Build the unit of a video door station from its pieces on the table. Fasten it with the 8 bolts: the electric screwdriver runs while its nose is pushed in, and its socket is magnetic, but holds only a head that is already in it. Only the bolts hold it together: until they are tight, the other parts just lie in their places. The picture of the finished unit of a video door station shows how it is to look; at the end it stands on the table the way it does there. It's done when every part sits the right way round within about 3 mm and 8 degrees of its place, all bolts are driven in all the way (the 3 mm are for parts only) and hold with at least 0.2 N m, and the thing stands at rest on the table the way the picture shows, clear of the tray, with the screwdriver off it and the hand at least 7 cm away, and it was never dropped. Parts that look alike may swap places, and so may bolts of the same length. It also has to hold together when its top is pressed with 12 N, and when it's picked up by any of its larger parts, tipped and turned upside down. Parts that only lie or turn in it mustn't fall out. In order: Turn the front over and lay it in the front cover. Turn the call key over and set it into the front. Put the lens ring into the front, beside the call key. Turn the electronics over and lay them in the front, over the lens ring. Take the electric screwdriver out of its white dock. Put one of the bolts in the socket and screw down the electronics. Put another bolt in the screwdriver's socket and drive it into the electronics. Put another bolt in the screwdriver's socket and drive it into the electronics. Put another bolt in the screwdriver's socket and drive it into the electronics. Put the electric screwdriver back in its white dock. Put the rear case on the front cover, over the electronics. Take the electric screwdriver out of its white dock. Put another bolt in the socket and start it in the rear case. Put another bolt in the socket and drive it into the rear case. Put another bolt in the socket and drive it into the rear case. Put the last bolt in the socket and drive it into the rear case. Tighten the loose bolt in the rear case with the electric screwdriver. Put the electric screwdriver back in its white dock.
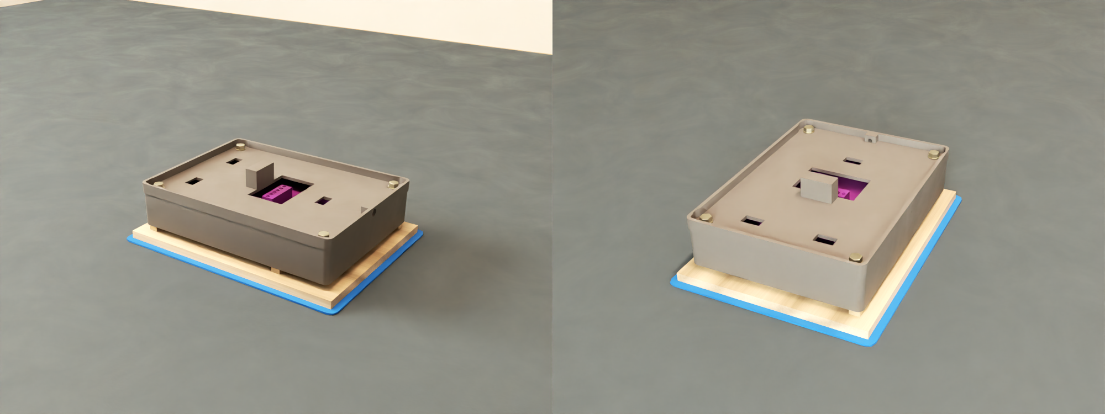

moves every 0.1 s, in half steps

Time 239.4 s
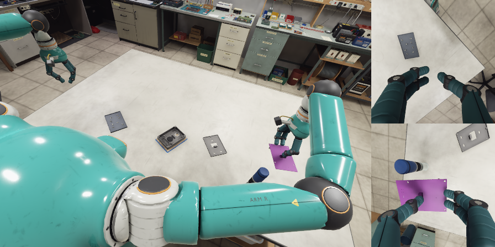C549 R600624334499599488510512599039t500473645i512529647m488529646e573582274 L372621411500600500405500469015t500517645i512484647m488484647e318568359

hold
hold
hold
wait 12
R494504504500502500500
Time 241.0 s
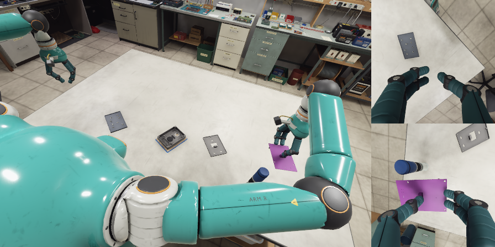C549 R600624334499599488511512599039t500473645i512529647m488529646e573582274 L371621411500600500405500469015t500517645i512484647m488484647e318568359

R484508508500504500500
R468516519500506500500
R451526529500510500500
R436536538500512500500
